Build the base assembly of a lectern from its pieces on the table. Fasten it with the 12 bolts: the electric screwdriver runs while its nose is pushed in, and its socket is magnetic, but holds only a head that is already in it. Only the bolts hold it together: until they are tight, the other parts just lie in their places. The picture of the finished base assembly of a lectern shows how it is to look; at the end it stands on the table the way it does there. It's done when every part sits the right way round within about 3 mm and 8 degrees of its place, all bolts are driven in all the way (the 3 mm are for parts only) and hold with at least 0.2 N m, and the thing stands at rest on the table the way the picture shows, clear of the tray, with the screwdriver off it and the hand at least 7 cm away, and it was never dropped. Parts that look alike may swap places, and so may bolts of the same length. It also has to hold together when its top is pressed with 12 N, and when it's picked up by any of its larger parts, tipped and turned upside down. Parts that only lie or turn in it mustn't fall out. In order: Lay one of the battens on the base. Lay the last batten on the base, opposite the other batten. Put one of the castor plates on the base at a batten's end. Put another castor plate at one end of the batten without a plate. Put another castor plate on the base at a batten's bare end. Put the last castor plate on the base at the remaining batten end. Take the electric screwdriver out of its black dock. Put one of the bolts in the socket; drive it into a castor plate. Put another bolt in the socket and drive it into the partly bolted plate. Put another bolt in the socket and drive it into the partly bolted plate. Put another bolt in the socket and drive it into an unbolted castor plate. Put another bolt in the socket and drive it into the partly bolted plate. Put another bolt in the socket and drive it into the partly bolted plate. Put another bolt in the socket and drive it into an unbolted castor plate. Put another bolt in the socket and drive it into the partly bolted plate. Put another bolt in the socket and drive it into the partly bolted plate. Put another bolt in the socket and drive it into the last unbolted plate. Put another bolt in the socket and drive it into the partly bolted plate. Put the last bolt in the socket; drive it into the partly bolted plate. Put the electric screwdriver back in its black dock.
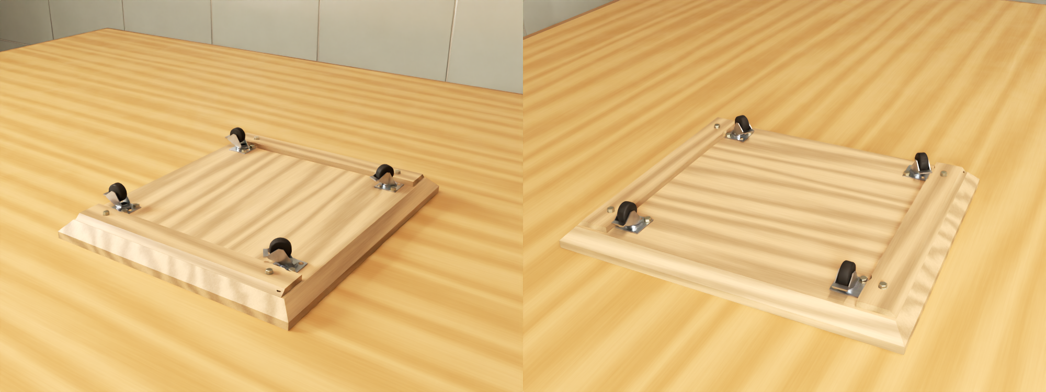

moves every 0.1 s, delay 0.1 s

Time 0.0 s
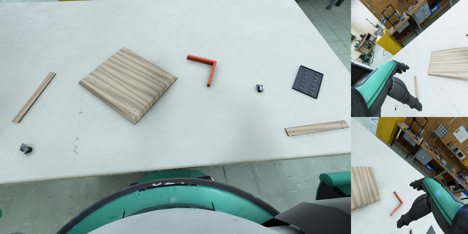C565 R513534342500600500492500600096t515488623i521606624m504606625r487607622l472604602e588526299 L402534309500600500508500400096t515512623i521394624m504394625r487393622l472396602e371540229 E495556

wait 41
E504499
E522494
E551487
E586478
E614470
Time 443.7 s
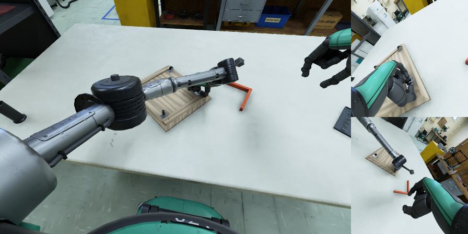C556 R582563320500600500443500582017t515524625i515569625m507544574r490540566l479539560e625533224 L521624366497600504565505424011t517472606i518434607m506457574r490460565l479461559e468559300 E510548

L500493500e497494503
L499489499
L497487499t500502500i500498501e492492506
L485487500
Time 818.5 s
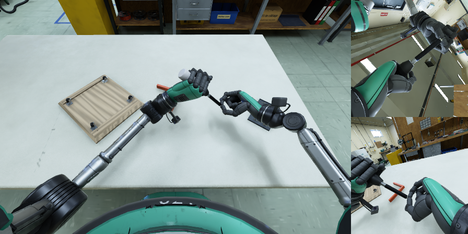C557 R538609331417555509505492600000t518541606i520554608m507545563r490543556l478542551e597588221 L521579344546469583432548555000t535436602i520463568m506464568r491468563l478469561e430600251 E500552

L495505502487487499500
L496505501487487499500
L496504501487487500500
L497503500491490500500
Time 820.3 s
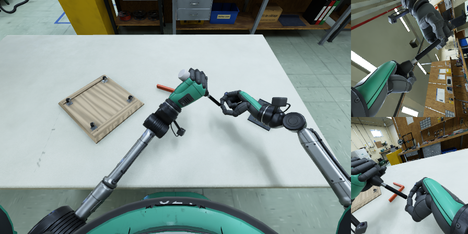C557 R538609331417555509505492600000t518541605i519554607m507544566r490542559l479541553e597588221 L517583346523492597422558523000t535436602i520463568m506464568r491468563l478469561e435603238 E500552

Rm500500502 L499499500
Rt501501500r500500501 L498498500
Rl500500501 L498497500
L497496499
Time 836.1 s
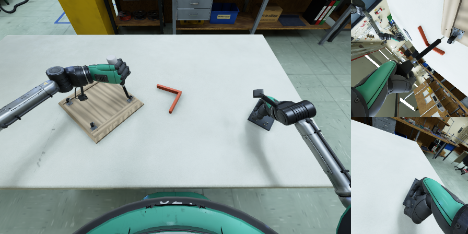C557 R582629336486598512555498583002t518534606i518560608m506544574r490541566l479539560e596590227 L451595370542507590411485543000t535436602i520462568m506464568r491468562l478469561e386567260 E500552

R522510504495509488500 L500507500
R519510503496508489500 L500506500l500492488
R515508503497506491500 L500504499
R510504502498504494500 L500502499
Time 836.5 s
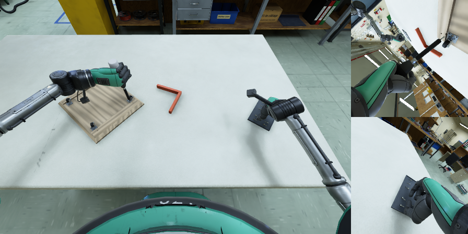C557 R591633338502600507564493577002t518534606i518560608m506544574r490541566l479539560e594591232 L451598370542507590411485543000t535436602i520462568m506464568r491467564l478469561e387568260 E500552

R504501500499502497500
hold
hold
Lr499491493
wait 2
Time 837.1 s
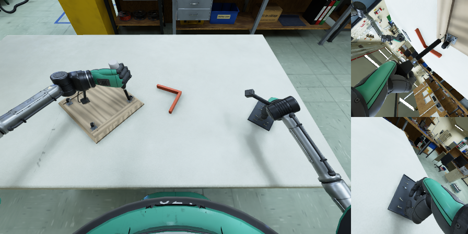C557 R592634338505600506565492576002t518534606i518560608m506544574r490541566l479539560e594591233 L451598370542507591411485543000t535436602i520462568m506464568r491467564l478469561e387568260 E500552

hold
Lr499491492
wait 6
Lr499490494
hold
hold
L499499500
L498500501
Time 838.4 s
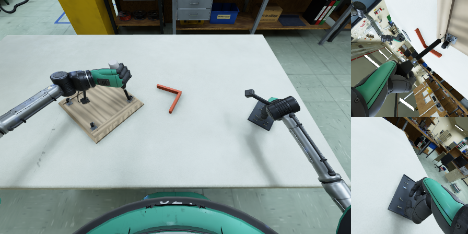C557 R592634338505600506565492576002t518534606i518560608m506544574r490541566l479539560e594591233 L451598370542507590411485543000t535436602i520462568m506464568r491468562l478469561e387568260 E500552

L498500501r498490495
L499501500
L499501500
L500501500
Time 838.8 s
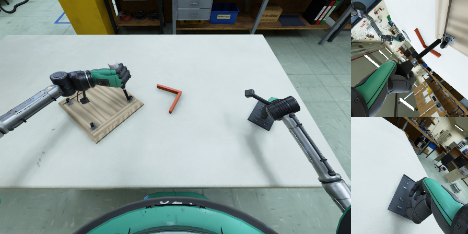C557 R592634338505600506565492576002t518534606i518560608m506544574r490541566l479539560e594591233 L450599371542507590411485543000t535436602i520462568m506464568r491468563l478469561e388569260 E500552

L500500500
L500501499
hold
L501501499l501492488
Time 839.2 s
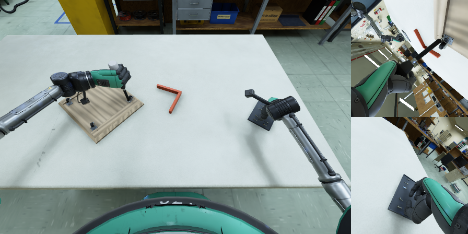C557 R592634338505600506565492576002t518534606i518560608m506544574r490541566l479539560e594591233 L450599371542507591411485543000t535436602i520462568m506464568r491468563l478469561e388569260 E500552

L502501500
L501501501
L500500501
L499500501i500492489
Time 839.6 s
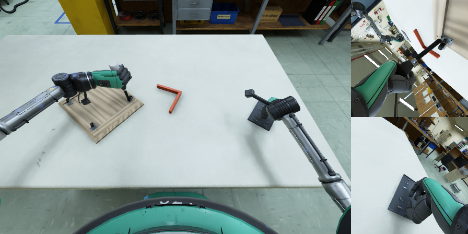C557 R592634338505600506565492576002t518534606i518560608m506544574r490541566l479539560e594591232 L450600371542507591411485542000t535436602i520462568m506464568r491468563l478469561e388569260 E500552

L498501500
L498501498r499489495
hold
L500501498
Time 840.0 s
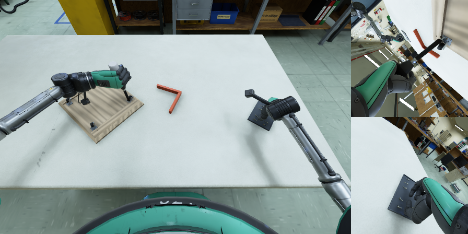C557 R592634338505600506565492576002t518534606i518560608m506544574r490541566l479539560e594591233 L450600371542507591411485543000t535436602i520462568m506464568r491467564l478469561e388569260 E500552

L501501499
L502499500r499490493
L502499501
hold
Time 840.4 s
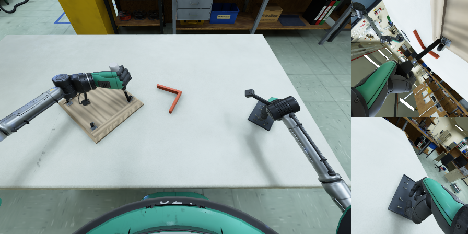C557 R592634338505600506565492576002t518534606i518560608m506544574r490541566l479539560e594591233 L450601371542507591411485543000t535436602i520462568m506464568r491467564l478469561e388570260 E500552

L500500501
L499501500r499491493
hold
L499500499l500492488
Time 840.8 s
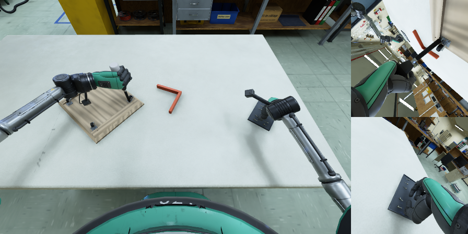C557 R592634338505600506565492576002t518534606i518560608m506544574r490541566l479539560e594591233 L450601371542507590411485543000t535436602i520462568m506464568r491467564l478469561e389570260 E500552

L500501499
Lr499491492
L500500500
hold
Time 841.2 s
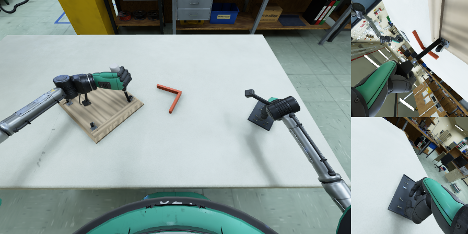C557 R592634338505600506565492576002t518534606i518560608m506544574r490541566l479539560e594591233 L450602371542507591411485543000t535436602i520462568m506464568r491468563l478469561e389570260 E500552

Li501492489
hold
Lr499490494
Le504508497
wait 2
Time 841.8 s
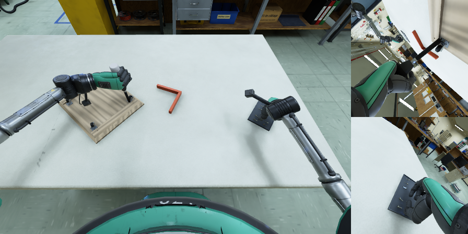C557 R592634338505600506565492576002t518534606i518560608m506544574r490541566l479539560e594591232 L450602371542507590411485543000t535436602i520462568m506464568r491468562l478469561e390572259 E500552

hold
hold
L500501500r498490495
L501504500
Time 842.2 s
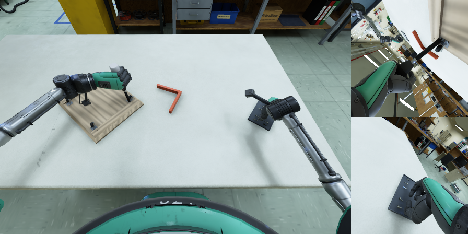C557 R592634338505600506565492576002t518534606i518560608m506544574r490541566l479539560e594591233 L450602371542507590411485543000t535436602i520462568m506464568r491468562l478469561e390572259 E500552

L501506500l500492487
Li501492488
R500500501
L500504500
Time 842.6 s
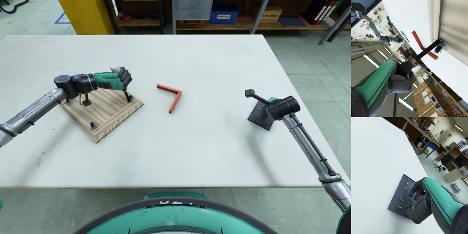C557 R592634338505600506565492576002t518534606i518560608m506544574r490541566l479539560e594591233 L450603371542508590411485543000t535436602i520462568m505464568r490468562l478469561e390572260 E500552

hold
hold
Ll501492487
L500504499m499492492
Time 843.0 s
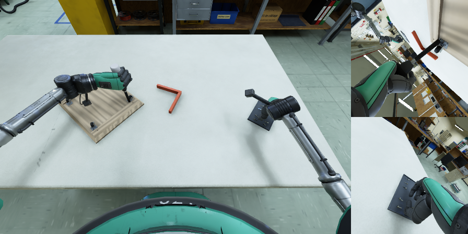C557 R592634338505600506565492576002t518534606i518560608m506544574r490541566l479539560e594591233 L450603371542508590411485543000t535436602i520462568m505464568r490468562l478469561e390572260 E500552

L500505499
Lr499490495
hold
hold
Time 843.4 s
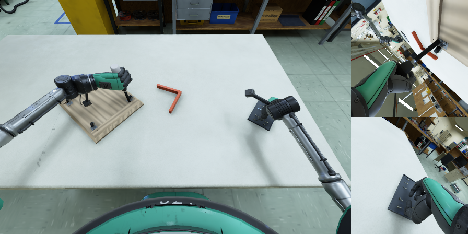C557 R592634338505600506565492576002t518534606i518560608m506544574r490541566l479539560e594591233 L450603371542508590411485543000t535436602i520463568m505464568r491467564l478469561e390572260 E500552

L500505499m500492492
hold
hold
R499501501 Lr500490493
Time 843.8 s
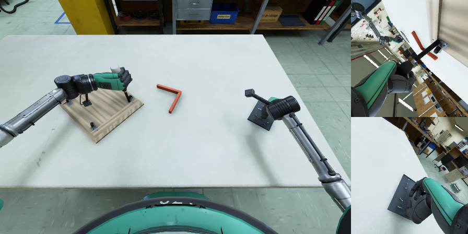C557 R592634338505600506565492576002t518534606i518560608m506544574r490541566l479539560e594591233 L450603371542508590411485543000t535436602i520463568m505464568r491467564l478469561e390573260 E500552

R498504502
R497506503500502500500 L500505499
R496508503
R495510503500502500500
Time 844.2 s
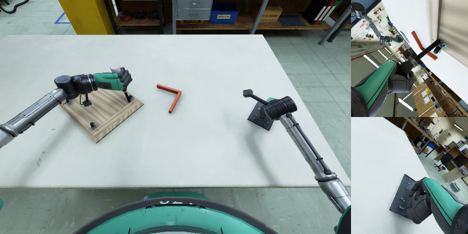C557 R591636339505600506566492574002t518534606i518560608m506544574r490541566l479539560e592592234 L450603371542508590411485543000t535436602i520463568m505464568r491467563l478469561e390573260 E500552

R497509502 Li500491489m500491493
R499507501 L500505499r499491493
R499505500
R500504500
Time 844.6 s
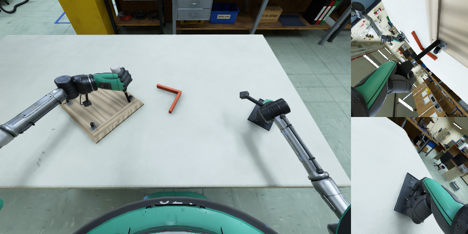C557 R590639340505600506567492574002t518534606i518560608m506544574r490541566l479539560e590593235 L450603371542508590411485543000t535436602i520462568m505464568r491467563l478469561e390573260 E500552

R500502500
L500505499l501492488
Lr498491492
Li501492489
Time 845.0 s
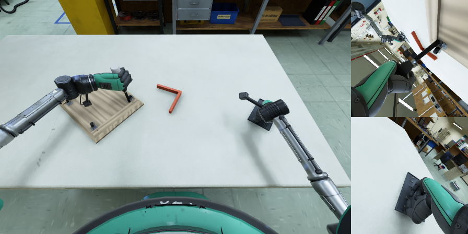C557 R590640340505600506567492574002t518534606i518560608m506544574r490541566l479539560e590593234 L450604371542508590411485543000t535436602i520462568m505464568r491467563l478469561e391573260 E500552

L501505499
Lm501492492
R500501501 L500505499r499490494
R500502501
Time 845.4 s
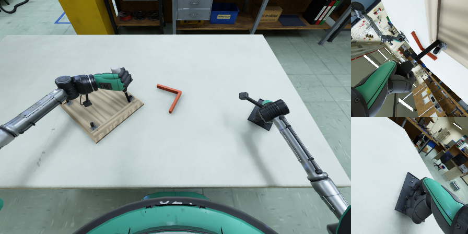C557 R590640340505600506567492574002t518534606i518560608m506544574r490541566l479539560e590593235 L450604371542508590411485543000t535436602i520462568m506464568r491468562l478469561e391573260 E500552

R500503500
R500504500 L500505499
Rt500499501
Lm500492493r499490495
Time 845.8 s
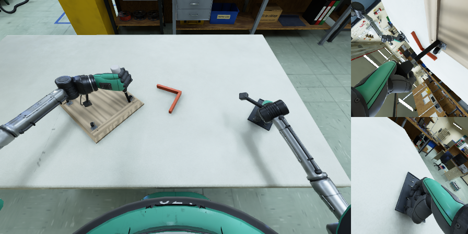C557 R590640340505600506567492574001t517536605i518560608m506544574r490541566l479539560e590593235 L450604371542508590411485543000t535436602i520462568m506464568r491468562l478469561e391573260 E500552

Rt500498502 L501506500l500492488
Rt500500502i500498500 Lm499492493
Rt500501500i500498499m500500499
Rt501503499i501496498m500500497r500500498l500500498
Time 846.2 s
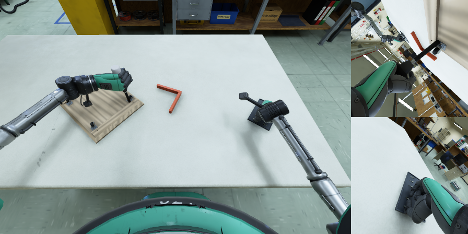C557 R590640340505600506567492574000t517537605i518559608m506544574r490541566l479539560e590593235 L450604372542508590411485543000t535436602i520462568m505464568r491468562l478469561e391573261 E500552

Rt501505498i501494497r500500497l501500497
R499503500t501502500i501497499m500500497r500500497
Rt500502500i500497499m500500497r500500497l501501497 Lr499490494
Rt500500501i500499500m500500497r500500497 L501505499
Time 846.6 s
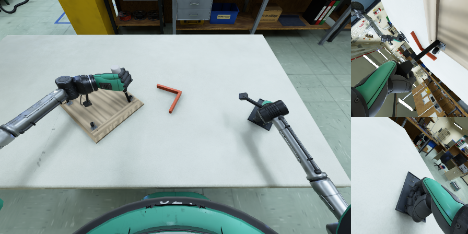C557 R590641340505600506567492574000t518541604i519555606m506544570r490541562l479539556e590593235 L450604372542508591411485542000t535436602i520462568m505464568r491467563l478469560e391573261 E500552

R500503500i500499500m500500497l500500498
Rm500500497r500501498l500501498
hold
Ri500498500
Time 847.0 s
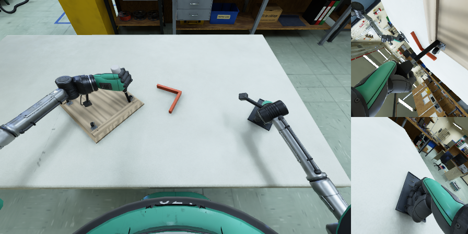C557 R590641340505600506567492574000t518541604i519555606m506544567r490541559l479540554e590593235 L450604372542508590411485543000t535436602i520462568m505464568r491467563l478469560e391573261 E500552

R500504500 L501506499l501491489
Rt500501501m500500501
Rl500500501 L501505499
R500503500 Lr499491493
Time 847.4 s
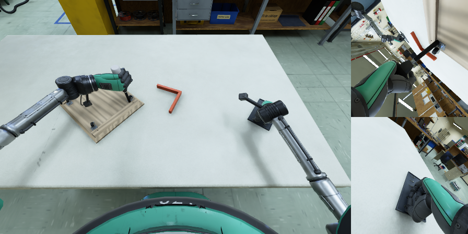C557 R590641340505600506567492574000t517541604i519555607m506543567r490541559l479541554e590593235 L450604372542508590411485543000t535436602i520462568m505464568r491467563l478469561e391573261 E500552

Rt501500501 L501506499
hold
Ri501497498
Ll500492488
